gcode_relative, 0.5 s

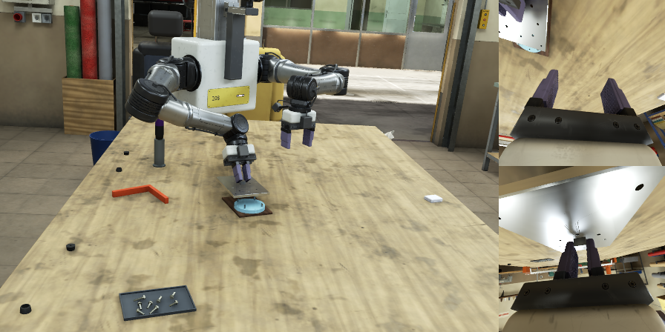R 435 -224 81, 55 -20 -81, 35 94 1, 18. L 533 -95 202, 0 0 -100, 21 98 0, 72. Base. Camera 1595 -1308 633, -69 66 -31, 68 74 6

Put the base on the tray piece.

T1 G91 G1 X-0.2 Y2.2 Z-9.2 A0.0 B0.0 C0.0 S0.0
